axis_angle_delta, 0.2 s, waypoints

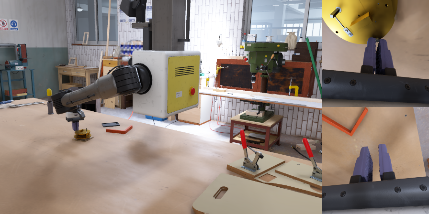R 489 -331 261, -8 3 -100, -35 -94 0, 14. L 622 53 60, 0 0 -100, 40 92 0, 5. Base. Camera -724 1059 557, 57 -79 -22, -81 -59 1

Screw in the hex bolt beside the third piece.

right position: 0.0 0.0 0.0
left position: -0.4 -0.6 0.1; rotation: 0.00 0.00 -1.00 26.5; gripper: 0.6
